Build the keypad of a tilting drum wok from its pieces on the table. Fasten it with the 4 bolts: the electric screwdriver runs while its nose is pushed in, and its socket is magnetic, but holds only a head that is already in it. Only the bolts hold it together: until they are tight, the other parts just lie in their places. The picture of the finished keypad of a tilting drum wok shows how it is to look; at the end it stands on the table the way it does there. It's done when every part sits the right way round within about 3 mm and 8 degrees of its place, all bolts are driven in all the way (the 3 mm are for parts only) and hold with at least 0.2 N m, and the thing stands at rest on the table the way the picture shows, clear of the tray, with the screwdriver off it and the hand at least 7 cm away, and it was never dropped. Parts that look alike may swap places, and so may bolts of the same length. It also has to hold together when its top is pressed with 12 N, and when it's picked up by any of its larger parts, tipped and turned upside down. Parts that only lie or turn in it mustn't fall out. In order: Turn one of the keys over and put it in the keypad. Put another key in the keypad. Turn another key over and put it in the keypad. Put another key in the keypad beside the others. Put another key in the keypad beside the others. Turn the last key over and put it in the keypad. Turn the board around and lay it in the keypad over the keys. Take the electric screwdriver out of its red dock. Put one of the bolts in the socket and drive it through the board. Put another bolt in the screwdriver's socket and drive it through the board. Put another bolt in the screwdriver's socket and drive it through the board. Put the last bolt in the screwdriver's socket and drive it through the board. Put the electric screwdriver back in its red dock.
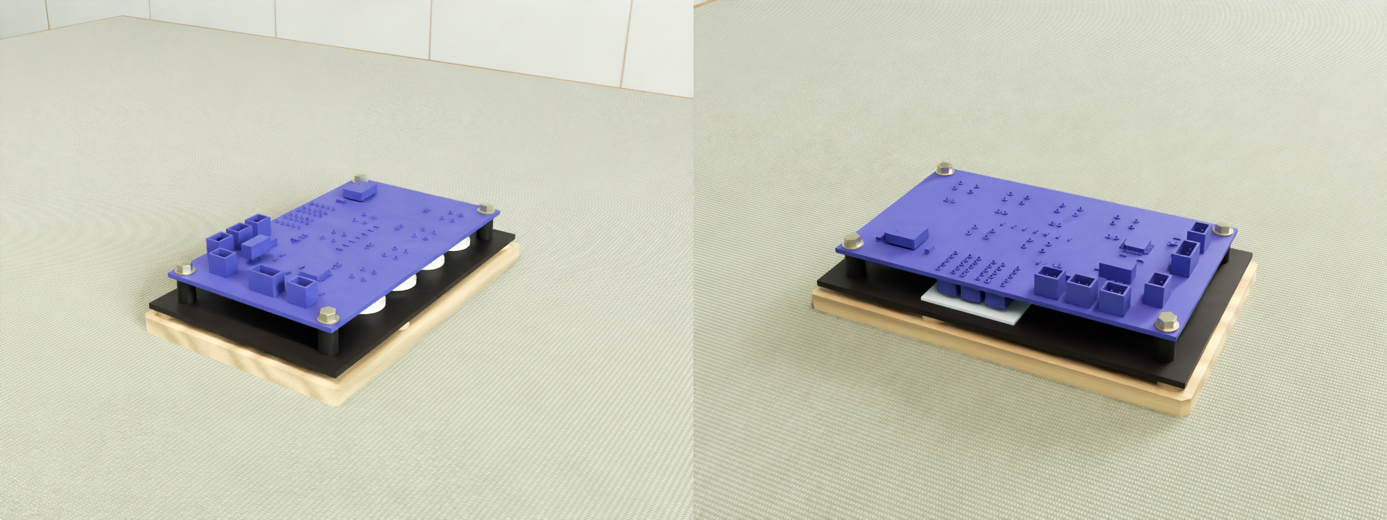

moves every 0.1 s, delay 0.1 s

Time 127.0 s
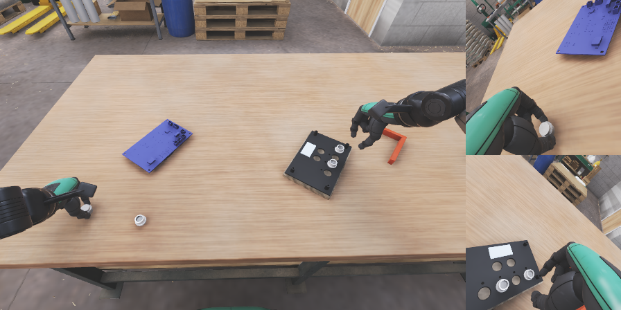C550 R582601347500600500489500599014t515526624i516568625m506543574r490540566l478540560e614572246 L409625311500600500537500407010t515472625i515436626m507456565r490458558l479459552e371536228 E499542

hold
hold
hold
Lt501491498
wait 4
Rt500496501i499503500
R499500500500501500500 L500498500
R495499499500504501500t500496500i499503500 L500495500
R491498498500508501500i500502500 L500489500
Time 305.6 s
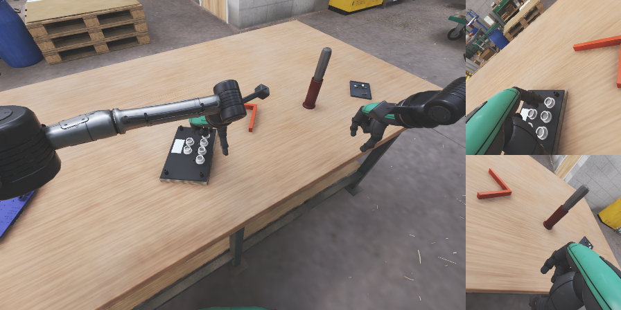C550 R583600347500600500489500599023t515520625i515573625m506543574r490541566l479539559e626541248 L488611358500600500558500419096t515512623i523395624m506395626r490460566l479461559e429551294 E499542

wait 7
Lt500499500i500501500m500501500
L499499500500501500500
L496499499500503500500t500495501i500505501m500504500
L490498497500506500500t500494502m500501500
L484496495500509501500t500487503i500507502m500504501r500500499l500500499
L478495494500511501500t501476503i500511502m500510501r500500497l500500498
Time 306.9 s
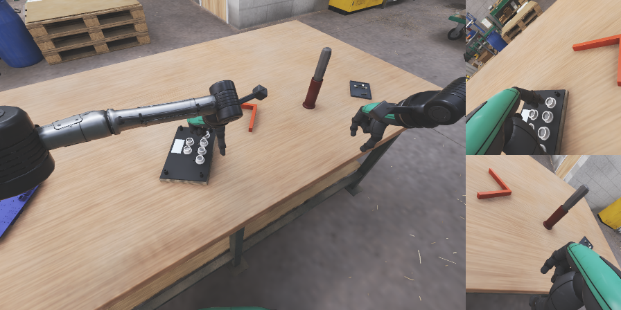C550 R583601347500600500489500599023t515520625i515573625m506543574r490541566l479539559e626541248 L486611358500600500554500416096t515508624i523399625m506397625r490460566l479461559e426551293 E499542

L474494493500513501500t501476502i500511502m500511501l501500497
L472494492500514501500t501470499i499514502m500514500r500500497
L471494492499515501500t501481497i499510500r500500497l501499497
L472494491499515501500t501482495i499515498m500514498r500500497e465489481
L472494491499515500500t501484492i500519495m500519496r500500497l500500498
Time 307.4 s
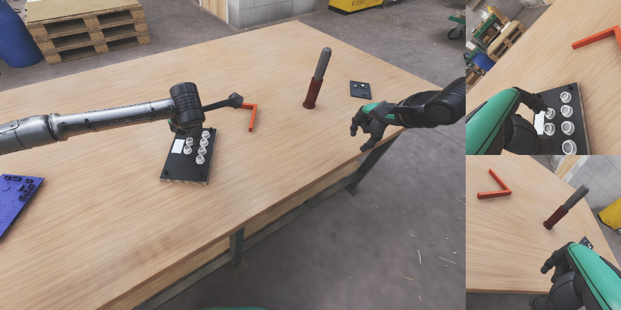C550 R583600347500600500489500599023t515520625i515573625m506543574r490541566l479539559e626541248 L473608354498600500533501406044t516473626i523416628m506412626r490460562l479461556e409548286 E499542

L471494491499516500500t501485493i500517496m500518496r500500497l500500498
L468495491499517501500i500513497m500515497
L466495492500518501500t500503501i500502500m500505500r500500501l500500501
L464496492499519500500t498518506i501493502m500496503r500500504l500501504
L464496491499519500500t498525506i501488502m500491503r500501504l500501503
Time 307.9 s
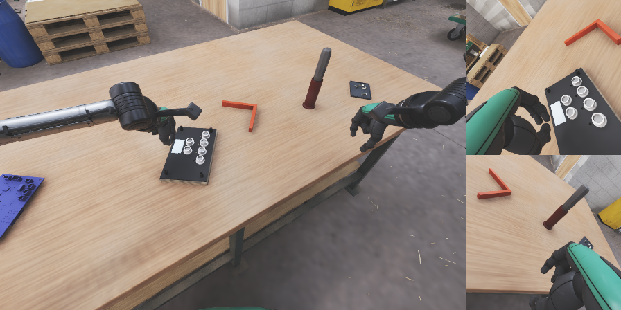C550 R583601348500600500489500599023t515520625i515573625m506543574r490541566l479539559e626541248 L457605349496600500503500400004t517456618i522437623m506435622r491460559l479460553e391543273 E499542

L464496490499519501500m500492502r500500502
L463497490499520501500r500500502l500500502
L462498490499520501500
L462497490499519501500r500500502
L462497490499519501500r499500502l500500502
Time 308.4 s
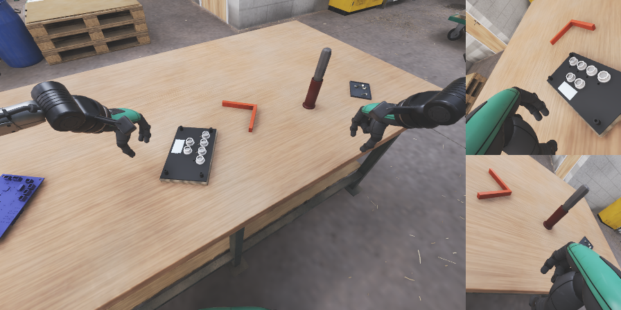C550 R583601348500600500489500599023t515520625i515573625m506543574r490541566l479539559e626541248 L437604344495600500468498405040t515480624i523426625m506425625r491460564l479461558e380539256 E499542

L463497490498520500500
L463498491498520500500
L462500492498520501500
L461501491499520501500
L462501490499520501500
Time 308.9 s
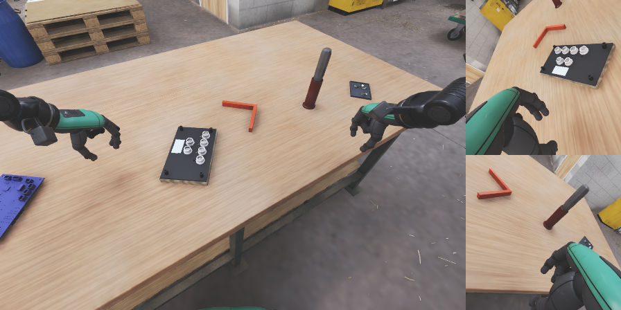C550 R583600348500600500488500599023t515520625i515573625m506543574r490541566l479539559e626541249 L417602340493600500438496422040t515481624i523425625m506425625r490460566l478461560e376536245 E499542

L463501488499520500500
L465500488498520500500
L464500489498520501500e501498503
L463501490498520501500
L463502490499520501500
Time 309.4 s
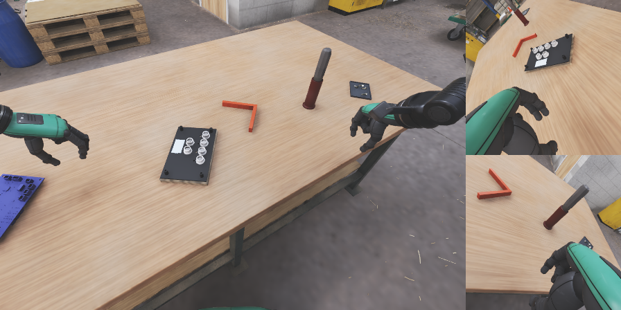C550 R583600348500600500488500599023t515520625i515573625m506543574r490541566l479539559e626541249 L398602334493600500414494449040t515481624i523425625m506425625r490460566l478461560e375536243 E499542

L465505490498520501500
L465505491498519501500
L464506492498519501500
L464508492498519501500
L467510491498518501500e510504524
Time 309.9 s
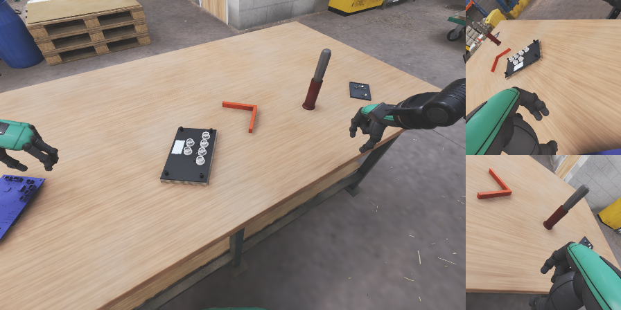C550 R583601349500600500488500599023t515520625i515573625m506543574r490541566l479539559e626541250 L379605329493600501402493482040t515481624i523425625m506425625r490460566l478461560e377538250 E499542

L472512491498516501500
L480514494499511501500
L488516496499507501500
L494514498
L498509500
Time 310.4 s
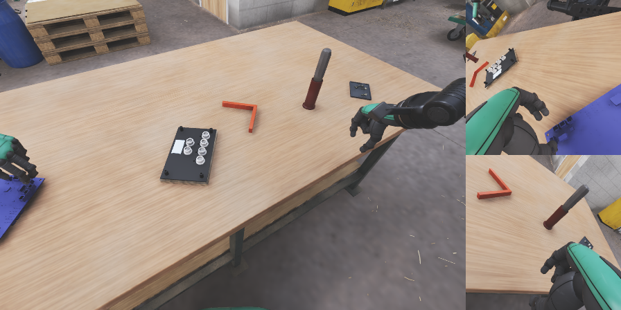C550 R583600348500600500488500599023t515520625i515573625m506543574r490541566l479539559e626541249 L366612325493600501400492506040t515481624i523425625m506425625r490460566l478461560e382542260 E499542

hold
L500501500
L500500500
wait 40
L500501499
L500503498
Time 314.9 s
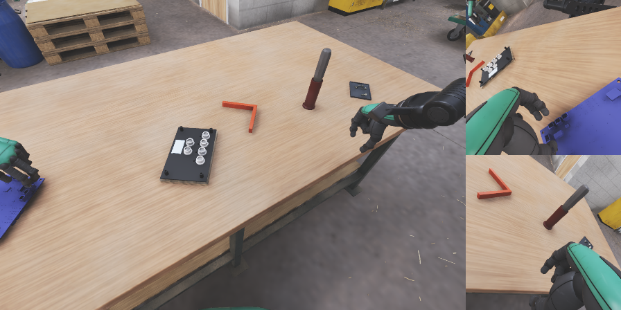C550 R583601348500600500488500599023t515520625i515573625m506543574r490541566l479539559e626541250 L365614325492600501401492507040t515481624i523425625m506425625r490460566l478461560e383543261 E499542

L500507496
L500510495
L500511496
L500509498500499500500
L500507500
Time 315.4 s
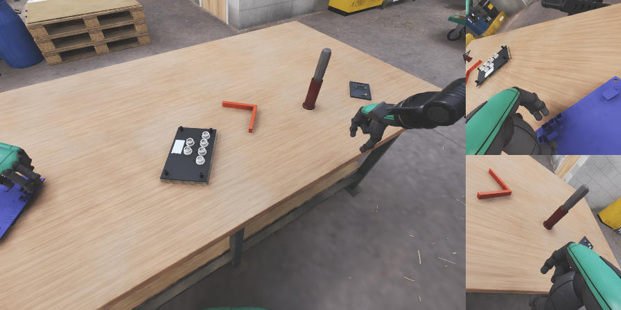C550 R583600348500600500488500599023t515520625i515573625m506543574r490541566l479539559e626541250 L365618323492600501401492507040t515481624i523425625m506425625r490460566l478461560e383544260 E499542

L499505501
L499504501
hold
hold
Lt500499500i500501500m500501500
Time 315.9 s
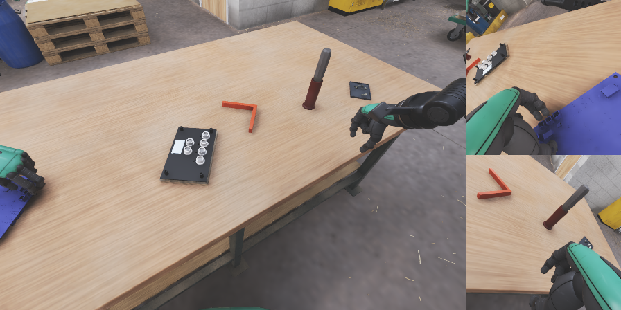C550 R583601348500600500488500599023t515520625i515573625m506543574r490541566l479539559e626541250 L365621324492600500401492506040t515481624i523425625m506425625r490460566l478461560e384546262 E499542

Lt500496500i500504500m500504500
hold
Lt500496500i500504500m500504500
Lt500497500i500504500m500504500
Lt500497500i500504500m500504500
Li500504500m500504500
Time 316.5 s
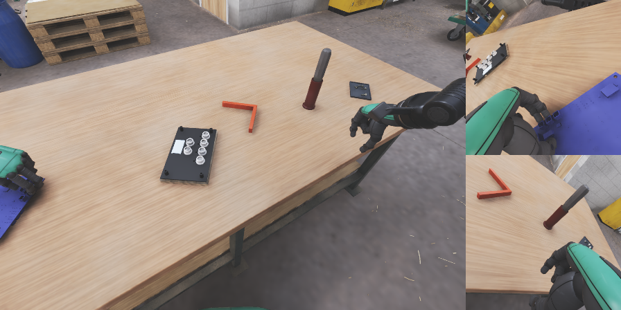C550 R583601348500600500488500599023t515520625i515573625m506543574r490541566l479539559e626541250 L365621324492600501401492506031t515476624i523430625m506430625r490460566l478461560e384546262 E499542

Lt500497500i500501500m500505500
Lt500499500m500501500
Lt501489498i500505499m500504498r500499498l501499498
Lt502479494i499510497m500509496r500500497
Lt502475492i499512496m500511495l501499497
Lt502477493r500500497
Lt502476493i498513497m499512496r500500497l501500498
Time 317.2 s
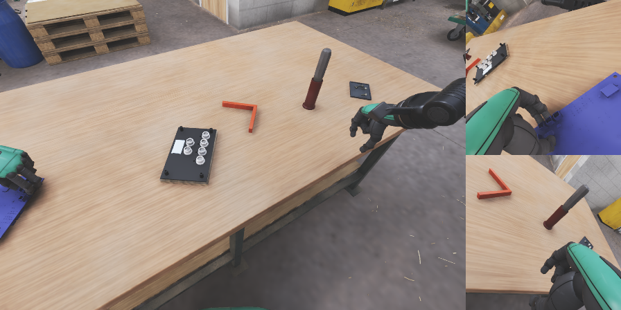C550 R583601348500600500488500599023t515520625i515573625m506543574r490541566l479539559e626541250 L365621324492600501401492506024t516473624i524434625m507434625r490460563l479460557e384546262 E499542

Lt502476492l500500498
Lr500500497l500500498
Ll500500498
Lr500499497l500499498
Ll500499498
Lr500499498l500499498
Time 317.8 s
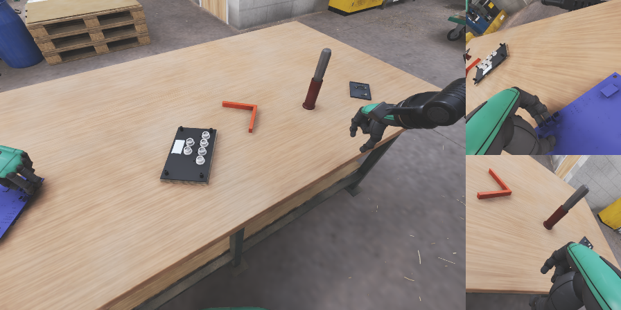C550 R583601348500600500488500599023t515520625i515573625m506543574r490541566l479539559e626541250 L365621324492600500401492506024t515473624i523434625m506434625r490460559l478460553e384546262 E499542

Lr500499498l500499498
hold
L499498499r500499499
L499496499r500498499
L499492499i499513496
L500488500
L501483501
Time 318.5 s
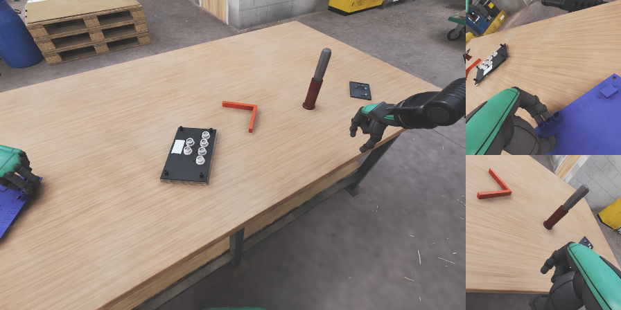C550 R583601348500600500488500599023t515520625i515573625m506543574r490541566l479539559e626541249 L365619323492600501401492506024t516473624i523433626m506434625r490457556l478458551e383545261 E499542

L501480501
L501477501
L501478500499500500500
L500483500
L500490499
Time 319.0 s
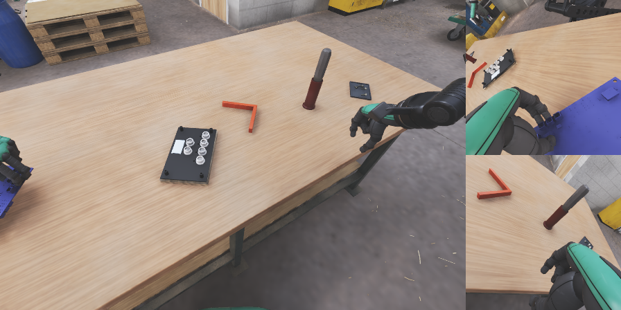C550 R583600348500600500488500599023t515520625i515573625m506543574r490541566l479539559e626541250 L365609324492600501401492506024t516473624i524434625m506434625r490457556l478458551e381541258 E499542

L500495500
hold
hold
hold
hold
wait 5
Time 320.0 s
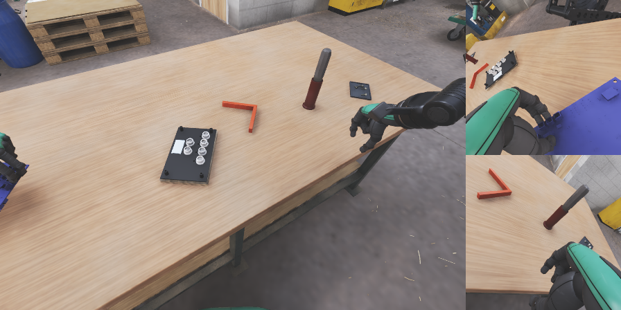C550 R583601348500600500488500599023t515520625i515573625m506543574r490541566l479539559e626541250 L365607324492600500401492506024t516473624i524434625m506434625r490457556l478458551e381540258 E499542

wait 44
Li498514495
hold
R500499499
R499498496500499500500 Li498513496m500511496
R498495489500498500500
R497491479500496500500
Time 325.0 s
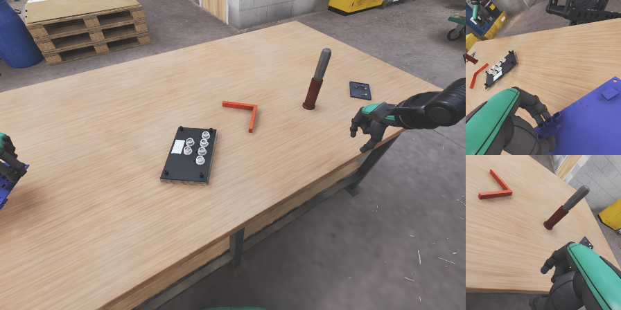C550 R583600347500600500488500599023t515520625i515573625m506543574r490541566l479539559e626541249 L365607324492600500401492506024t515473624i523434625m506434625r490457556l478458551e381540258 E499542

R496488472500495500500 L500499499
R495489470499495500500
R496492476499496500500
R498496486
R499498494
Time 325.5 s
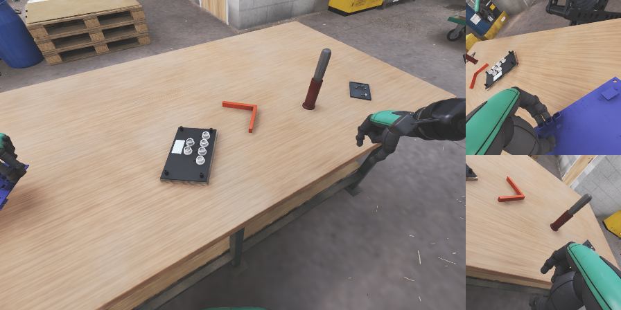C550 R581595335500600500480500598023t515520625i515573625m506543574r490541566l479539559e629534239 L365607324492600500401492506024t515473624i523434625m507434625r490457556l478458551e381540258 E499542

hold
hold
hold
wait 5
B500496503
B501488510
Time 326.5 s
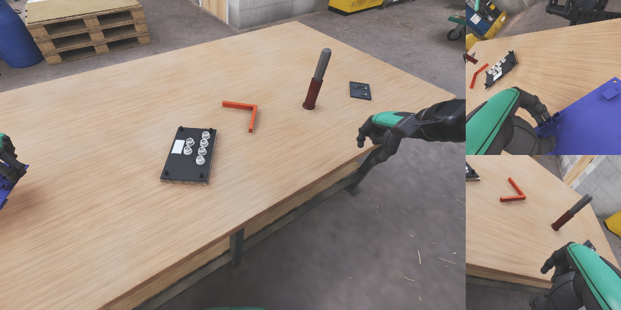C550 R581595334500600500480500598023t515520625i515573625m506543574r490541566l479539559e629533238 L365607323492600500401492506024t515473624i523434625m507434625r490457556l478458551e381540257 E499542

B502478518
B503469526
B503460533
Li499513496 B504452539
B505446545
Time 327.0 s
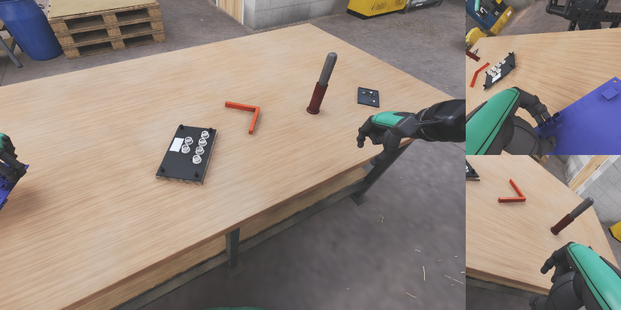C550 R585593336500600500480500598023t515520625i515573625m506543574r490541566l479539559e632532238 L369605324492600500400492505024t515473624i523434625m507434625r490457556l478458551e384539260 E499542

B506441549
Lm499511496 B507437552
B507435554
B507434555
B507435554
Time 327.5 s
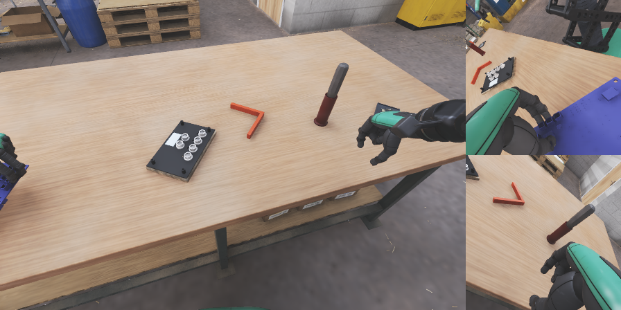C550 R581594333500600500479500598023t515520625i515573625m506543574r490541566l479539559e627532235 L365605321492600500400492505024t515473624i524434625m506434625r490457556l478458551e379539258 E499542

R500500500 B507437552
B506441549
B505446544
B505453539
B504461533
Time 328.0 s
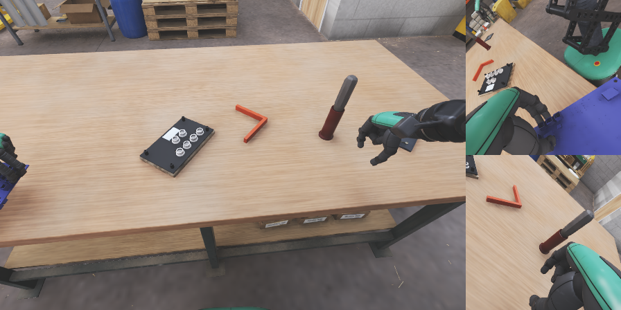C551 R580598334500600500478500598023t515520625i515573625m506543574r490541566l479539559e628536238 L365610320492600500400492504024t515473624i524434625m506434625r490457556l478458551e380543255 E499542

B503469526
B501478518
B500488510
hold
hold
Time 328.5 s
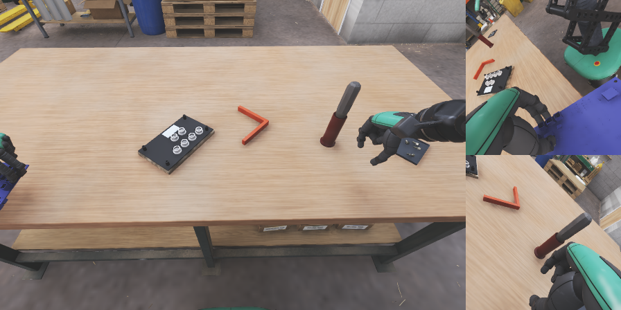C549 R579595337500600500480500598023t515520625i515573625m506543574r490541566l479539559e627533241 L363606327491600500401491506024t515473624i524434625m506434625r490457556l478458551e378540261 E499542

hold
hold
hold
hold
hold
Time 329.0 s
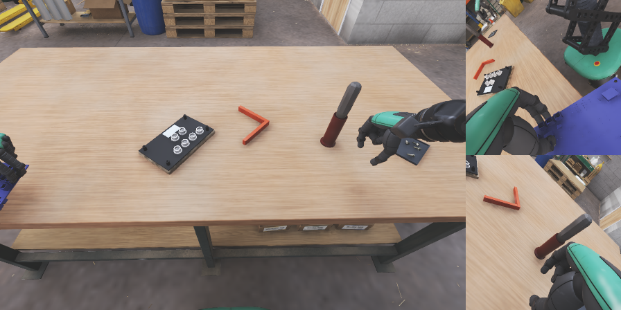C549 R580595337500600500480500598023t515520625i515573625m506543574r490541566l479539559e628533241 L364606327492600500401492506024t515473624i524434625m506434625r490457556l478458551e379540261 E499542

hold
hold
hold
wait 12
Lt503476492
hold
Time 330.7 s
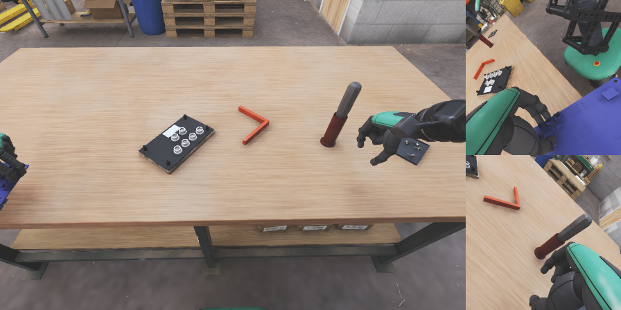C549 R579595337500600500480500598023t515520625i515573625m506543574r490541566l479539559e628533241 L364606327492600500401492506024t515473624i524434625m506434625r490457556l478458551e379540261 E499542

hold
hold
hold
hold
hold
hold
hold
Lt502476492
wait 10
Lm499510497
hold
hold
hold
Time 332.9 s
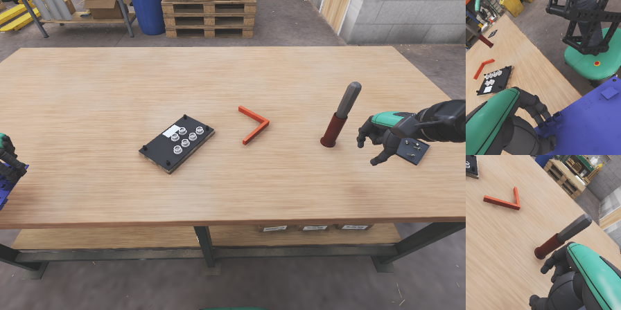C549 R579595337500600500480500598023t515520625i515573625m506543574r490541566l479539559e628533241 L364606327492600500401492506024t516473624i524434625m506434625r490457556l478458551e379540261 E499542

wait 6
Lt501476491
hold
Lt501476492
Lt502476492
Lm500511496
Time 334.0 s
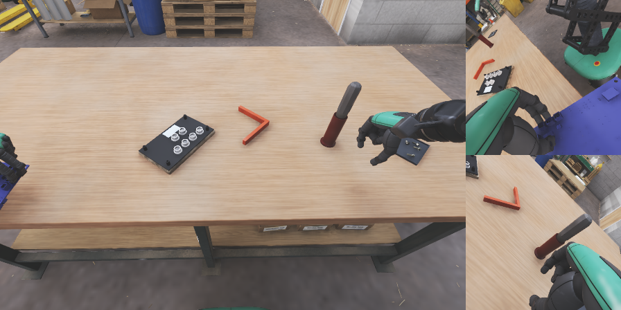C549 R579595337500600500480500598023t515520625i515573625m506543574r490541566l479539559e628533241 L364606327492600500401492506024t515473624i524434625m506434625r490457556l478458551e379540261 E499542

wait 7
Lt503476492
L501499501500499500500
L503498502500497500500
L507497504501493500500
L511495506501490500500
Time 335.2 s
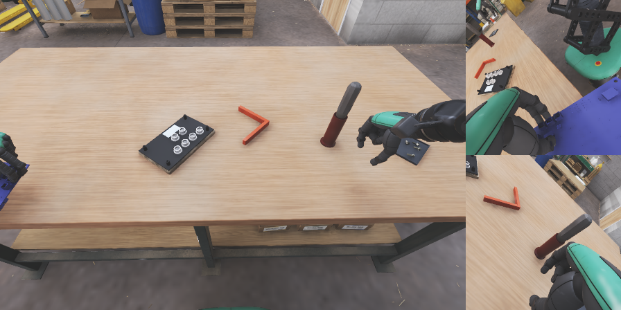C549 R579595337500600500480500598023t515520625i515573625m506543574r490541566l479539559e628533241 L364606328492600500400492504024t515473624i524434625m506434625r490457556l478458551e379540261 E499542

L514493507501487499500
L517492509502484499500
L517492508502483499500
L518491508502483499500
L518491508502483498500
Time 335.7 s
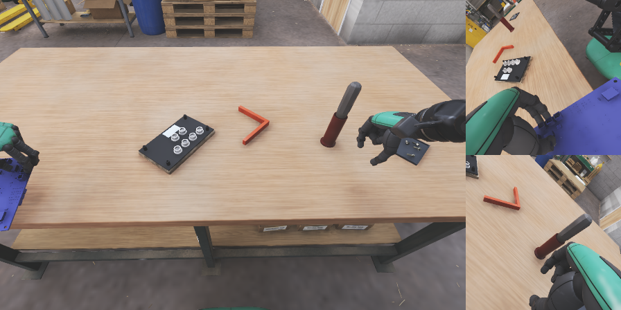C549 R579595337500600500480500598023t515520625i515573625m506543574r490541566l479539559e628533241 L372603332493600500402493480024t515473624i524434625m506434625r490457556l478458551e376538254 E499542

L518492509502483498500
L517494509502483499500
L517496510502483499500
L517497510501483499500
L518497510501483498500
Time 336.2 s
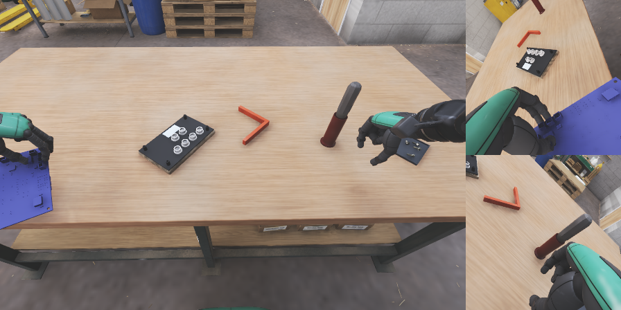C549 R579595337500600500480500598023t515520625i515573625m506543574r490541566l479539559e628533241 L381600337495600501413496450024t515473624i524434625m506434625r490457556l478458551e373536247 E499542

L519497509501483499500
L519497509501483499500
L518498509502483499500
L516498509502483499500
L516498509501483498500
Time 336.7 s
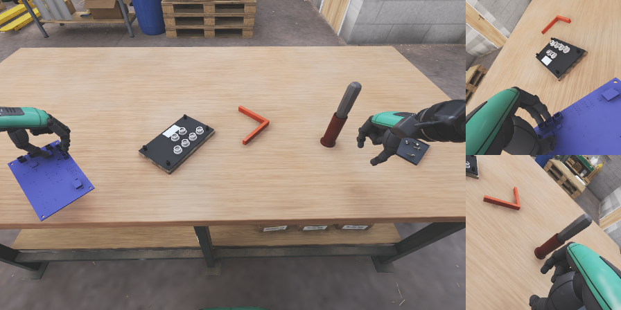C549 R579595337500600500480500598023t515520625i515573625m506543574r490541566l479539559e628533241 L391599342496600502433499426024t515473624i524434625m506434625r490457556l478458551e373535244 E499542

L517497509501483498500
L518496509501483499500
L518495509501483499500
L518496508501483498500
L518498508501483498500
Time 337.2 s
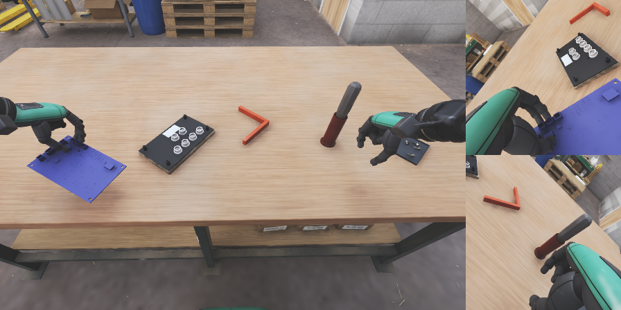C549 R579595337500600500480500598023t515520625i515573625m506543574r490541566l479539559e628533241 L400597347498600503458502409024t515473624i524434625m506434625r490457556l478458551e373535244 E499542

L518498509501483499500
L518498509500483499500e503499512
L517499510500482498500
L516499510501482498500
L517500510500483498500
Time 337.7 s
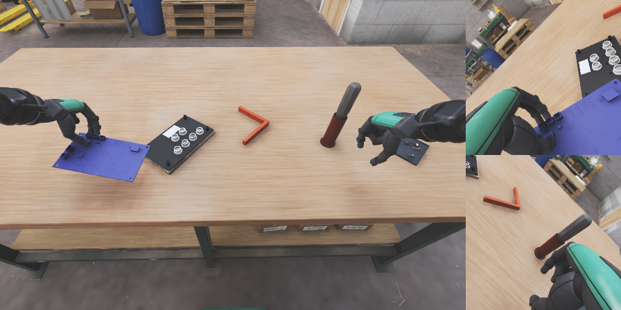C549 R579595337500600500480500598023t515520625i515573625m506543574r490541566l479539559e628533241 L409597352500600503488503401024t515473624i524434625m506434625r490457556l478458551e374536249 E499542

L518499510500483498500
L518498510501483498500
L518498509501483499500
L518498509500483499500
L518499508500483498500
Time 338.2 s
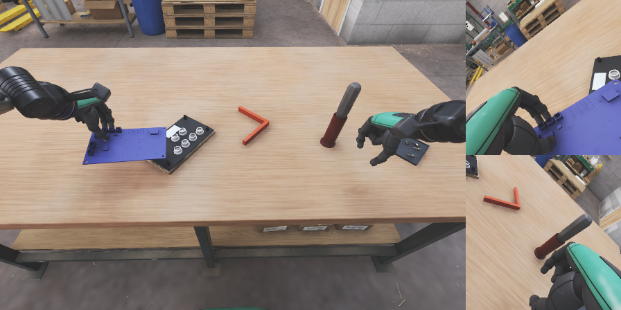C549 R579595337500600500480500598023t515520625i515573625m506543574r490541566l479539559e628533241 L418597357502600505520504402024t515473624i524434625m506434625r490457556l478458551e378538258 E499542

L518500508501483498500e512502523
L518501509500483498500
L517502511500483498500
L518503511500483498500
L518504509500483498500
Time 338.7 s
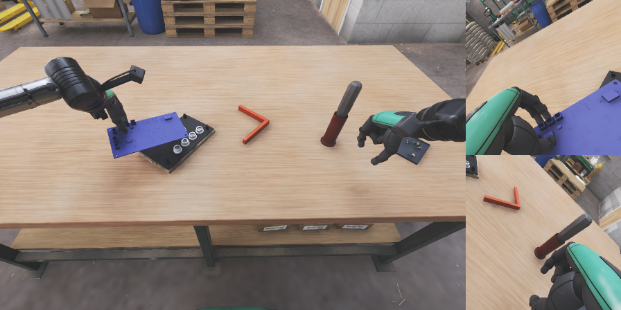C549 R580594337500600500480500598023t515520625i515573625m506543574r490541566l479539559e628533241 L427597362504600506549503413024t515473624i524434625m506434625r490457556l478458551e384540270 E499542

L518503508500483498500
L518503509499483498500
L518504509499484498500
L515507508500485499500
L511510506500488499500
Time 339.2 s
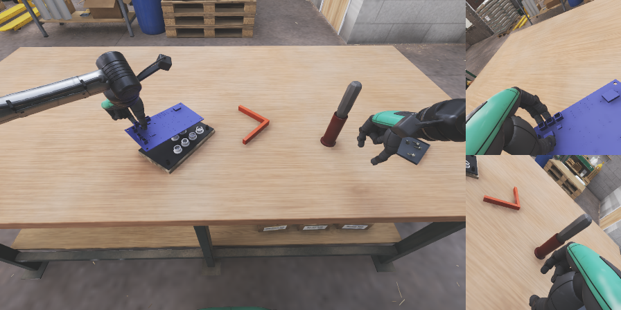C549 R580594337500600500480500598023t515520625i515573625m506543574r490541566l479539559e628533241 L437599367505600506573500432024t515473624i524434625m506434625r490457556l478458551e396543282 E499542

L507514503500493499500e513504508
L504515501500496499500
L501513500
L500511499
L500506500
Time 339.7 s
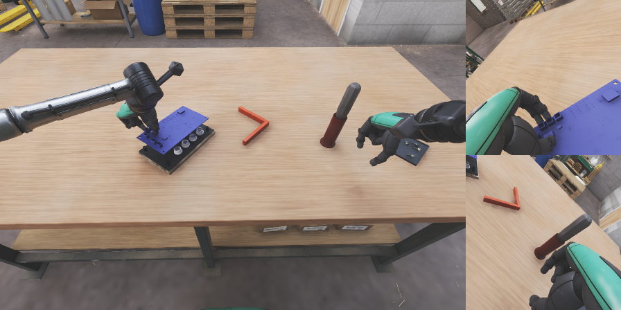C549 R579595337500600500480500598023t515520625i515573625m506543574r490541566l479539559e628533241 L440607369506600506582499442024t515473624i524434625m506434625r490457556l478458551e402547287 E499542

hold
L500500500
hold
hold
hold
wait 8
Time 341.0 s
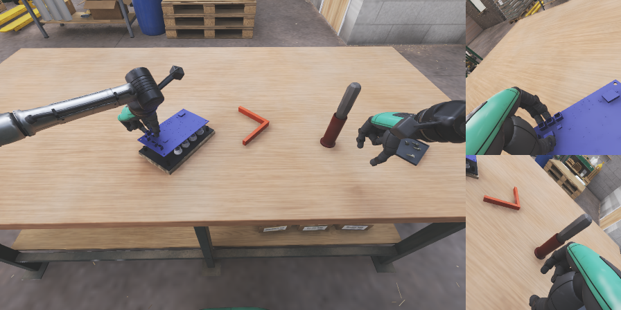C549 R579595337500600500480500598023t515520625i515573625m506543574r490541566l479539559e628533241 L440608369506600506581499442024t515473624i523434625m506434625r490457556l478458551e402547287 E499542

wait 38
Li498513496
hold
hold
hold
hold
hold
hold
hold
hold
hold
hold
hold
hold
hold
hold
hold
hold
L500500499
L500502499501500500500
L500504499502500499500
L501506499503500499500
L501507499
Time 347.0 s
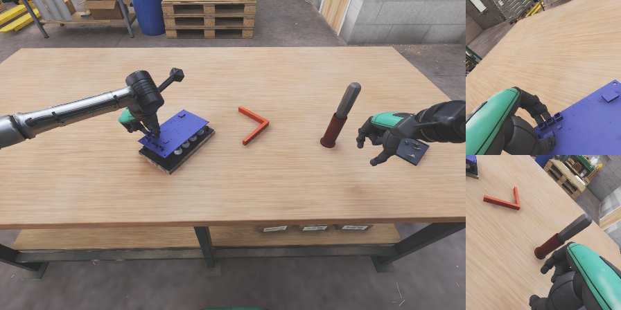C549 R579595337500600500480500598023t515520625i515573625m506543574r490541566l479539559e628533241 L440610369507599508581499442024t515473624i523434625m506434625r490457556l478458551e402548286 E499542

L501508499502500499500
L500507500
L500505500
L500503500
L500502500
